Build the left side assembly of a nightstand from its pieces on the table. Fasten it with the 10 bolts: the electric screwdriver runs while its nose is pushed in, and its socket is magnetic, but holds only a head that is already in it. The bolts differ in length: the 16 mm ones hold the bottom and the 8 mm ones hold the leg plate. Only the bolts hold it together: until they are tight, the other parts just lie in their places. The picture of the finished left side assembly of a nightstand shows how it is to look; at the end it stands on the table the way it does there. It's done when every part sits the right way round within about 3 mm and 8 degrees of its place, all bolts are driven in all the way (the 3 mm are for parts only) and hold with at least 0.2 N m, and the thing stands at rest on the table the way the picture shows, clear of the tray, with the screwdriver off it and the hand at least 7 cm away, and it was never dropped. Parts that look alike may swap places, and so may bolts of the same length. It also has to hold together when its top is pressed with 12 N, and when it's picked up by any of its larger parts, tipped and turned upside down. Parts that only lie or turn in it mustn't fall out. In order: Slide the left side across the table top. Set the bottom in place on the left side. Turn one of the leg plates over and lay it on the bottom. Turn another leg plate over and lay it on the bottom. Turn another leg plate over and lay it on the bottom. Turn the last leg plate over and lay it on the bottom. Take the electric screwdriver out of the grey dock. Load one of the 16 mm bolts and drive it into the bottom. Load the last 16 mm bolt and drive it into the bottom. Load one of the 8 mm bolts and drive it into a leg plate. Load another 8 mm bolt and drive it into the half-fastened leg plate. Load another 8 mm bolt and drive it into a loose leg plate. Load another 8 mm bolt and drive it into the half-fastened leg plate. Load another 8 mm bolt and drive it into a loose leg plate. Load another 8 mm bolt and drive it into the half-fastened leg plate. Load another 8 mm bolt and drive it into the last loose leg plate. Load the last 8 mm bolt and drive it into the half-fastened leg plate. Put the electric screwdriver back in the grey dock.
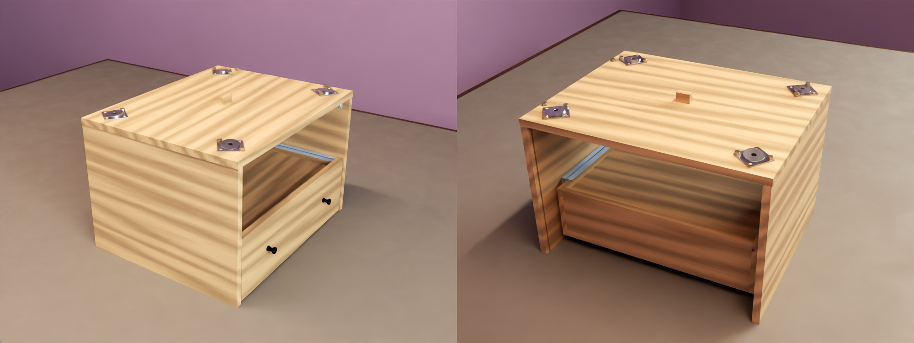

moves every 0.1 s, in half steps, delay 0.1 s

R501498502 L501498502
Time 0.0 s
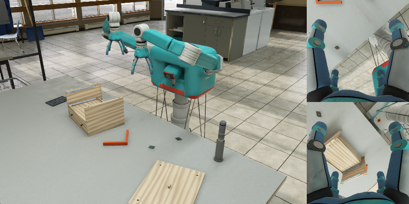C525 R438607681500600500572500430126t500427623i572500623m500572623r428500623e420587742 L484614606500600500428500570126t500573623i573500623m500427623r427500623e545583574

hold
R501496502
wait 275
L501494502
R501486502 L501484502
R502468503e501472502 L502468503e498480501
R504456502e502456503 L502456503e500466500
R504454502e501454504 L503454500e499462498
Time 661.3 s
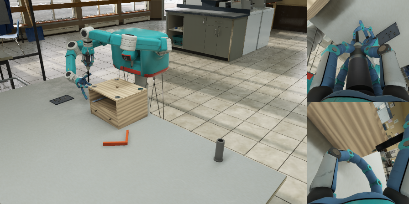C525 R386671682575513435438479424000t500496611i591500612m500505611r409500612e339626778 L390628679488599508443500418022t500516622i517500622m500480622r481500622e462584647

Li464503472m498534476r537503471
Li464503472m498534476r537503471
Li464503472m498534476r537503471
Li464503472m498534476r537503471
Li464503472m498534476r537503471
Li464503472m498534476r537503471
Li464503472m498534476r537503471
Li464503472m498534476r537503471
Li464503472m498534476r537503471
Li464503472m498534476r537503471
Li464503472m498534476r537503471
Li464503472m498534476r537503471
Li464503472m498534476r537503471
Li464503472m498534476r537503471
Li464503472m498534476r537503471
Li464503472m498534476r537503471
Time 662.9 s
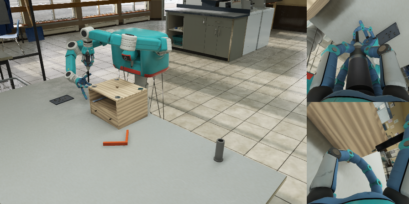C525 R386671682575513435438479424000t500496611i591500612m500505611r409500612e339626778 L390628679488599508443500418022t500516622i517500622m500480622r481500622e462584647

Li464503472m498534476r537503471
Li464503472m498534476r537503471
Li464503472m498534476r537503471
Li464503472m498534476r537503471
Li464503472m498533476r537503471
Li464503472m498533476r537503471
Li464503472m498533476r537503471
Li464503472m498533476r537503471
Li464503472m498533476r537503471
Lt500475483i464503473m498533477r537503471
Li464503473m498533477r537503471
Li464503473m498533477r537503471
Li464503472m498533476r537503471
Li464503473m498533477r537503471
R499496503 Li464503473m498533477r537503471
R494492509 Li464503473m498533477r537503471
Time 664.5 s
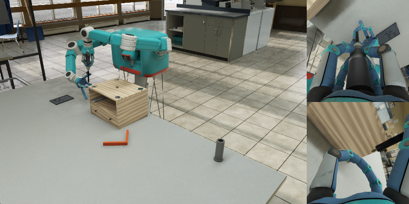C525 R386671682575513435438479424000t500496611i591500612m500505611r409500612e339626778 L390628679488599508443500418022t500516622i517500622m500480622r481500622e462584647

R484488515498500501500t500501500m500498499r499500500 Li464503473m498533477r537503471
R471484526497500502500t500498500i502500499m500501499r498500499 L503494501i464503473m498533477r537503471
R460478533492498510500t500494500i504500497m500505499r496500497 L506490498i464503473m498533477r537503471
R453476538484496523500t500493500i504500496m500506500r496500497 L511480491i464503473m498533477r537503471
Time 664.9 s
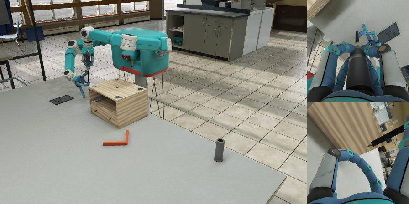C525 R381669686575513435439477424000t500495611i593500611m500505611r407500611e338624781 L390628679488599508443500418022t500516622i517500622m500480622r481500622e462584647

R452476536473492539500 L517472482i464503473m498533477r537503471
R456482531462486556500i503500497 L525466472i464503473m498533477r537503471
R460486523454482566500i503500497 L534464464i464503473m498533477r537503471
R464488519449476572500 L539464458i464503473m498533477r537503471
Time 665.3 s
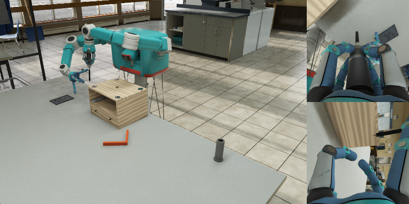C525 R372665693574521437454448428008t500489611i593500611m500510611r405500610e336617789 L393624675488599508443500418022t500516622i517500622m500480622r481500622e466582644

R468490516448472574500 L540466455i464503473m498533477r537503471
R469492515448468574500 L541470454i464503473m498533477r537503471
R470494512450464573500 L542472451i464503473m498533477r537503471
R469496511452460572500 L543474448i464503473m498533477r537503471
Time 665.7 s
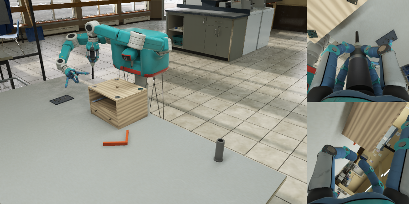C525 R363664697570540441514411457009t500489611i593500611m500511612r405500610e336613793 L403616663488599508443500418022t500516622i517500622m500480622r481500622e475579638

R466496510453458571500 L543476448i464503473m498533477r537503471
R467496512454454568500 L544476450i464503473m498533477r537503471
R468498509456450567500 L545478449i464503473m498533477r537503471
R469502508460446567500 L545480449497500499500i464503473m498533477r537503471
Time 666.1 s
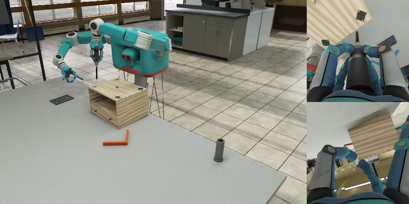C525 R356664699564556446567425502009t500489611i593500611m500511612r405500610e336610794 L412612652488599508443500418022t500516622i517500622m500480622r481500622e485578632

R469502508461442564500 L544482447496500498500i464503473m498533477r537503471
R469502508462440563500 L544482447497500495500i464503473m498533477r537503471
R468504506464436562500 L543480448i464503473m498533477r537503471
R470504505465432559500 L544482447498500497500i464503473m498533477r537503471
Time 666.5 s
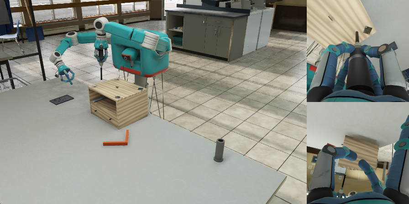C525 R349666700556569453581465546009t500489611i593500611m500511612r405500610e335609793 L420610641490599506443499418022t500516622i517500622m500480622r481500622e494578628

R468506506468430557500 L544484447496500498500i464503473m498533477r537503471
R468508506471428555500 L544486450496500498500i464503473m498533477r537503471
R469508504473426554500 L544488450498500497500i464503473m498533477r537503471
R473510503476422551500 L544490447497500495500i465503473m498533477r537503471e537490495
